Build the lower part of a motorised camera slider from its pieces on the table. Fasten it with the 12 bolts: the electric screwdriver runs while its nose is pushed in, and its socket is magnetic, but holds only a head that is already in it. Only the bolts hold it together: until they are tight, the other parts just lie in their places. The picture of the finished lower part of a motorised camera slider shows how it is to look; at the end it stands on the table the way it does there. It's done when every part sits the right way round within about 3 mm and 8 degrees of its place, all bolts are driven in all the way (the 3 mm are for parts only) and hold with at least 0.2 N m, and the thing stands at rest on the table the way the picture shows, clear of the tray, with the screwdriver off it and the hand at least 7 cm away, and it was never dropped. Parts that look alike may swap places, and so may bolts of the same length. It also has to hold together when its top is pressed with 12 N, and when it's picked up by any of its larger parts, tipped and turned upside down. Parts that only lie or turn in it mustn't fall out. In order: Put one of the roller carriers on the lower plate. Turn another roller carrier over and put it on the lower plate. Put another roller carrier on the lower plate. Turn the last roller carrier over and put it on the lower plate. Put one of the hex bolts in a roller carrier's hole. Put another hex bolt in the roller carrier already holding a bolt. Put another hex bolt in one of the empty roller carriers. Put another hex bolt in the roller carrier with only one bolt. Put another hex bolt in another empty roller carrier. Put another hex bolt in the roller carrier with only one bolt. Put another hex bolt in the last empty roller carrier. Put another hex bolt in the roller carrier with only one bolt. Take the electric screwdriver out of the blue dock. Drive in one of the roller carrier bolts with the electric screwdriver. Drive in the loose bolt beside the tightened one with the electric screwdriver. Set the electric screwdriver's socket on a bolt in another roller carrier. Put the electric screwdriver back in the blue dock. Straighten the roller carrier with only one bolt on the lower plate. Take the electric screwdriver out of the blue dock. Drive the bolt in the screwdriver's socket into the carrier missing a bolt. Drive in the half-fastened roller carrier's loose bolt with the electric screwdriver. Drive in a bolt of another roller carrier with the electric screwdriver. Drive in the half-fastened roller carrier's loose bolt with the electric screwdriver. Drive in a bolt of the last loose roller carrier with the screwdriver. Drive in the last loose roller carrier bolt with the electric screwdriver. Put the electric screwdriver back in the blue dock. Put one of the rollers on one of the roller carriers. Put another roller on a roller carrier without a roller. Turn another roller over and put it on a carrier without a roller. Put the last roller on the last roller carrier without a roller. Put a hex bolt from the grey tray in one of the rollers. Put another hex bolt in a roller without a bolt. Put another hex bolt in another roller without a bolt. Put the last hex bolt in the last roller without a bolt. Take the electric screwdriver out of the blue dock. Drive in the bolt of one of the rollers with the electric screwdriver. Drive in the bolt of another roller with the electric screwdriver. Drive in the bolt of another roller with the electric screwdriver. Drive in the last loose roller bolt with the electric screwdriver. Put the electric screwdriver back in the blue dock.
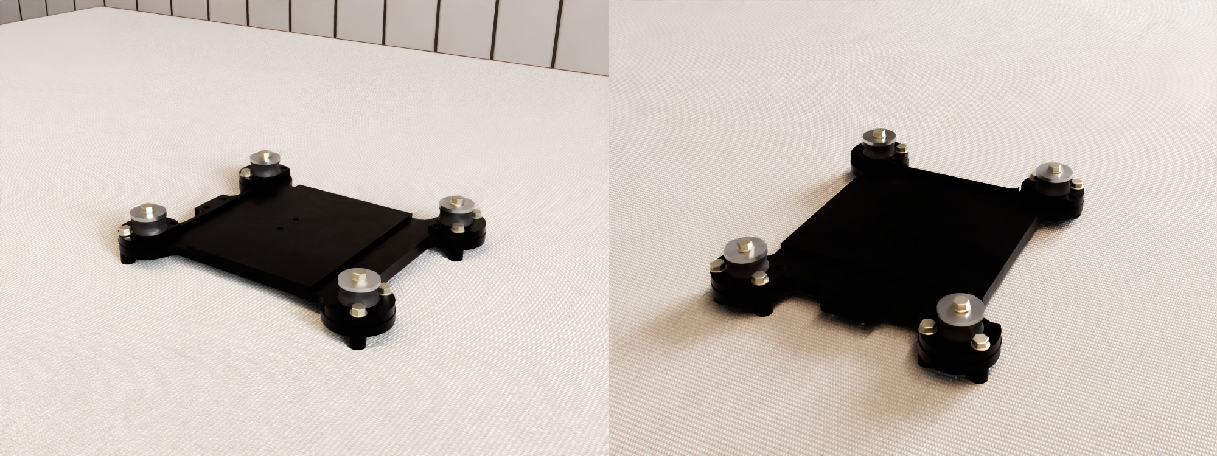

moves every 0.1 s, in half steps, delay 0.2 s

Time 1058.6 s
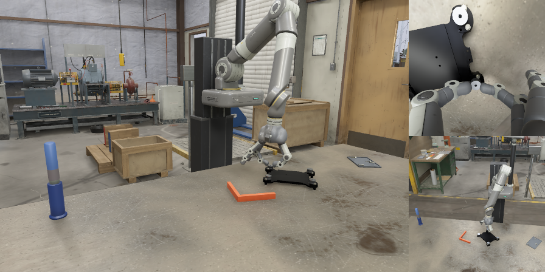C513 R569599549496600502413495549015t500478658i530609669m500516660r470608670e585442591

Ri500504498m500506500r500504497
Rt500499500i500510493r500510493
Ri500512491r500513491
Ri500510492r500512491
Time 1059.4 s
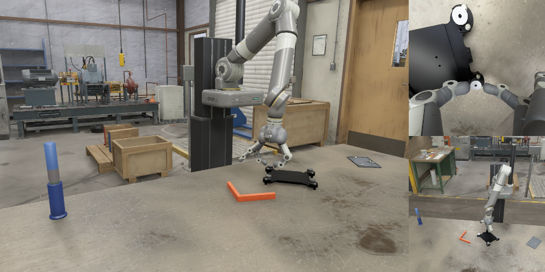C513 R569599549496600502413495549025t500475658i530622659m500523661r470621660e585442591

hold
Rr500504496
Rr500501499
hold
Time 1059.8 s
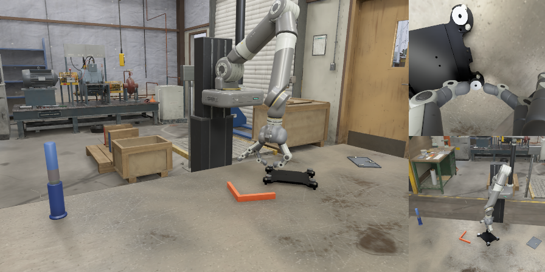C513 R569599549496600502413495549025t500475658i530625657m500523661r470624658e585442591

hold
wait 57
R500496500
R500482500e490486506
R505468503500496500500
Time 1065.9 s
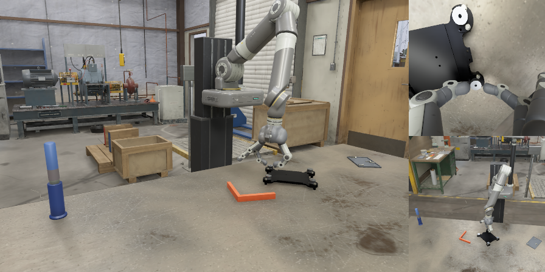C513 R569599549496600502413495549025t500475658i530625657m500523661r470624657e585442591

R527462514500486500500
R553464526500474500500t500505500m500494500
R574472535500462500500
R586480540500456500500t500505500
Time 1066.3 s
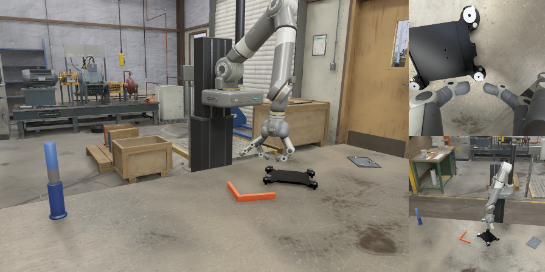C513 R575591551496600502408496539023t500475658i530625657m500522661r470624657e585436598

R591484543502454499500t500504500m500496500
R593486545502454499500t500503500
R593490545499454498500t500503500
R593492545499454498500t500500499m500496498
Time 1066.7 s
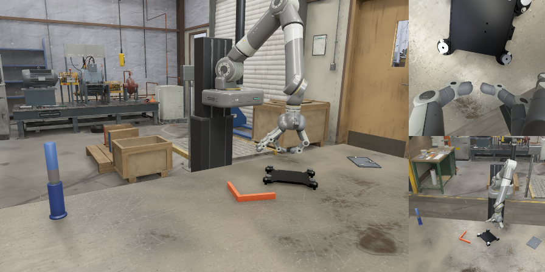C513 R595587561496600501400496505012t500481658i530625657m500516661r470624657e590432610

R593496545502454499500t500503497i500495504m500493496r500496503
R591498543502456499500t500505497i500493506m500490495r500493506
R591500543500454497500t500501500i500501499m500502501r500501499
R591502543500454497500
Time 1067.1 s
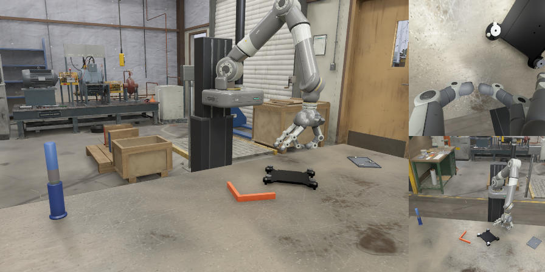C513 R613586569497600499404497474005t500482657i530622659m500511658r470622659e594432617

R591502543502454499500t500499502
R591500543502454499500
R591502543502454499500
R591506543500454497500
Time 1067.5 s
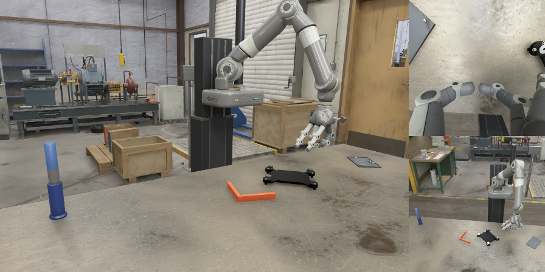C513 R634586579498600499419498441007t500483658i530624657m500514660r470624658e600435623

R591512543500456497500
R591518543502456499500
R589522540502456499500
R586526543502456499500
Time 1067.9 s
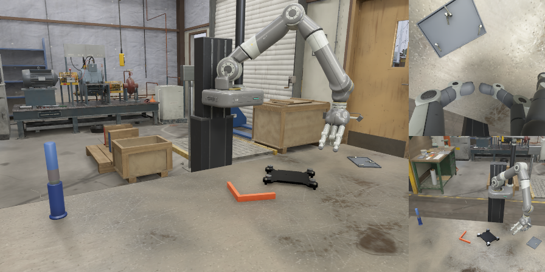C513 R657588589499600499448499414008t500483658i530624657m500514660r470624657e608443628

R578524539500460497500
R567522533500468497500
R546514524500478497500
R526508512500488497500
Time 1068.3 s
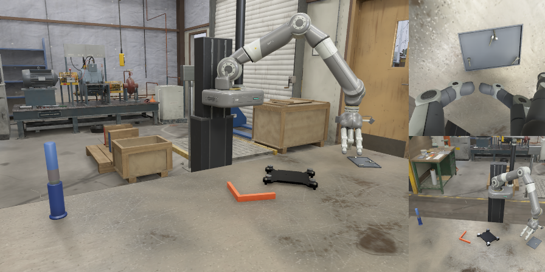C513 R675594598499600500477499403008t500483658i530624657m500514660r470624657e615453629

R510502505502494499500
hold
hold
hold
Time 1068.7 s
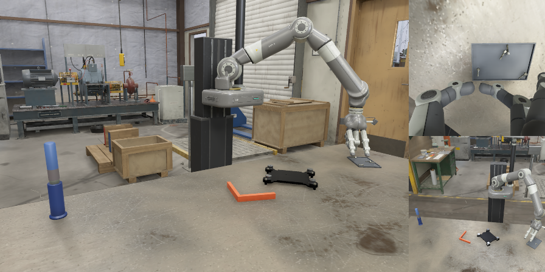C513 R678595600500600500483500401008t500483658i530624657m500514660r470624657e616455629

hold
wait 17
R502502499
R510510497
R516520494
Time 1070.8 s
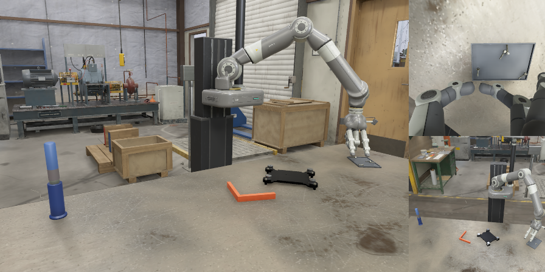C513 R678595599500600500483500401008t500483658i530624657m500514660r470624657e616455629

R522526492
R522528492499502498500
R516524494
R507520499
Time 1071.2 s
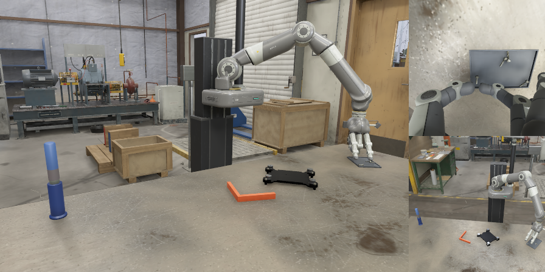C513 R683601598500600500482500402008t500483658i530624657m500514660r470624657e619461628

R501516502500500500500
R500512500
hold
hold
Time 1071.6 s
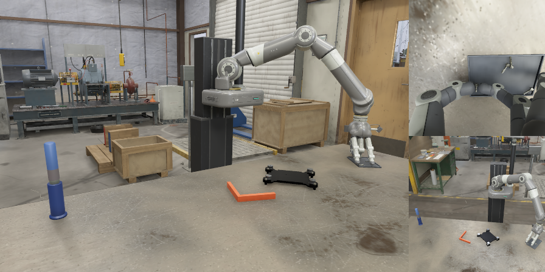C513 R684604598500600500482500402008t500483658i530624657m500514660r470624657e621465628

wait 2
Rt500505500m500496500
R500502500m500495500
Rt500505500
Rt500501500m500499500
Ri500498502m500497498r500498502
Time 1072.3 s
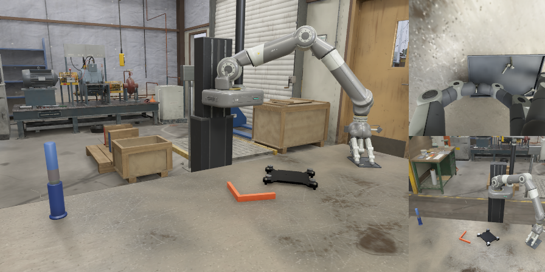C513 R684604598500600500482500402002t500486657i530624657m500512660r470624657e621465628

Rt500500499i500495505r500495504
Ri500493506r500493505
Ri500496503r500494504
Rr500496503
